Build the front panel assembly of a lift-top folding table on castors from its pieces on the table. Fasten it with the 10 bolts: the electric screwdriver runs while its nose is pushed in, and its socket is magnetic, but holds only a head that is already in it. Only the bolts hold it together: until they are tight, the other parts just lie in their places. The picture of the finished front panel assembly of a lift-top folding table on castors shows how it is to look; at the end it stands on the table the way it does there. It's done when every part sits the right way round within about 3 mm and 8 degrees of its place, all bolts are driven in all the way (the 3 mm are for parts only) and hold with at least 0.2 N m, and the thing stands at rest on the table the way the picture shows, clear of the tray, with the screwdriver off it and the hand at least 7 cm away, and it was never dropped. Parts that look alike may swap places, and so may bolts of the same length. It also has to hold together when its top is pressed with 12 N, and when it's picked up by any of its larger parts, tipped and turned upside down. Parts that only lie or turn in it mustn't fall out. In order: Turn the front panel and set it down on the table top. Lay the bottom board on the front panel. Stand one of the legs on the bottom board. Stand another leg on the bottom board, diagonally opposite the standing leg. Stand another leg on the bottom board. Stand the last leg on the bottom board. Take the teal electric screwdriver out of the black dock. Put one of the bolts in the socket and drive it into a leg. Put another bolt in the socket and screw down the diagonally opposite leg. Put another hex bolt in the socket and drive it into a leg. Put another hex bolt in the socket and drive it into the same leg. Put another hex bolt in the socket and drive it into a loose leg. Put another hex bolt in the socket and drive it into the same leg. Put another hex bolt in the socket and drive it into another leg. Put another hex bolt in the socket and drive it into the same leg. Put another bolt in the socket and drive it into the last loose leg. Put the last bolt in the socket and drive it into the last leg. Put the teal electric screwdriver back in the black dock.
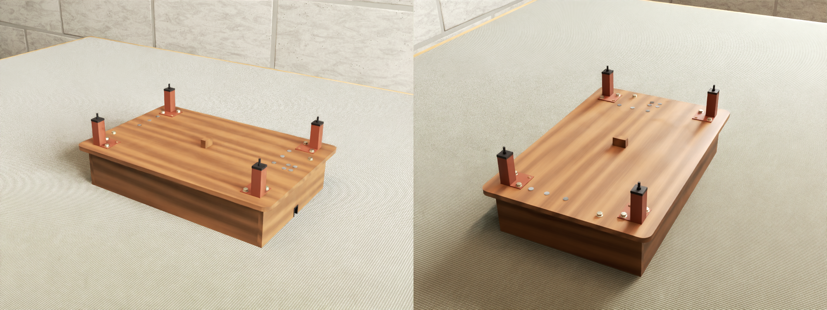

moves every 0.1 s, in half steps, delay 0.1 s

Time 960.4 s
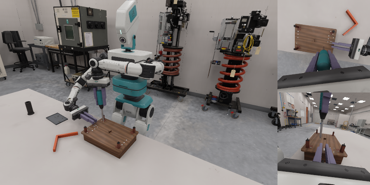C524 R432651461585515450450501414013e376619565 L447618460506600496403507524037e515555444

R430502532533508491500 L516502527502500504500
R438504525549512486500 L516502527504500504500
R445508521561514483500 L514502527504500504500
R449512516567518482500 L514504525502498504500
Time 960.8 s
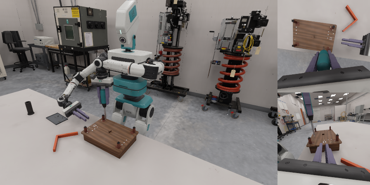C524 R417652468583523450445530422013e370613572 L451619466502600498403503524037e519556443

R449514514569522482495 L508504525502500504500
R449514516571526482500 L500506522
R449514516571530484500 L492510519502500502500
R449514516569532484504 L483514515
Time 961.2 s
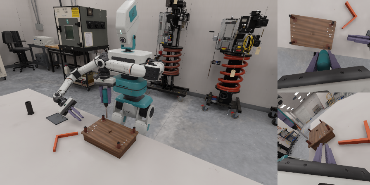C524 R405655472578540452441574466006e364602574 L451621471500600499403500523037e520558442

R449514516567534482500 L483512511
R449512516565536483500 L487508507
R449512516565540485500 L492504505
R449512516563542485500
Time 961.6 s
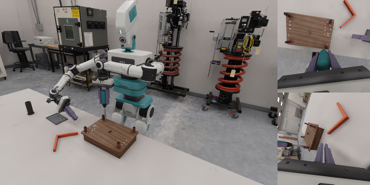C524 R395657475572552454449584515007e361596574 L448623473500600500403500523037e518559443

R449512518561544485500
R449514518559546487500e488466499
R447514516557550487500 L500498500e500494502
R447512514557552487500 L500498500
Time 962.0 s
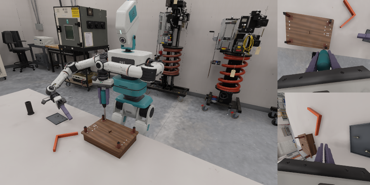C524 R384660479563565458472570566007e359589575 L448624473500600500403500523037e517559443

R447512516555552489500
R447512516553556490500
R447514518551558490500
R447514516548558492500
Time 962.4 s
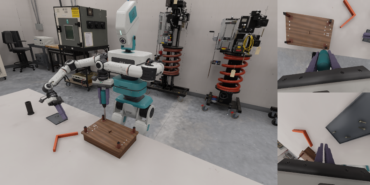C524 R372662482553576463511537592007e357585574 L448624473500600500403500523037e517558443

R451514516546558494500
R457510516540554495500
R465506511530544496500
R475504508520530498500
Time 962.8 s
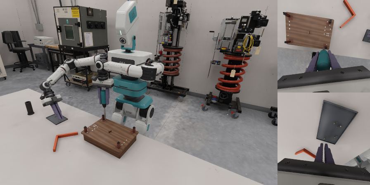C524 R362665486543584468550507586007e357581573 L448624473500600500403500523037e517558443

R486504505512518499500
hold
R498500500
hold
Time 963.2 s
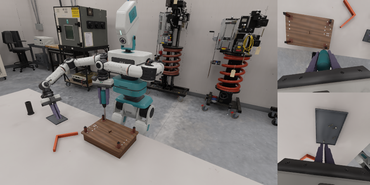C524 R359665487540586470560500580007e357580573 L448624473500600500403500523037e517558443

R500500500500500500500
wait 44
R502502498 L500498500
R504508496 L500500500
R506514496 L500504500
R506516496500498500500 L498506500
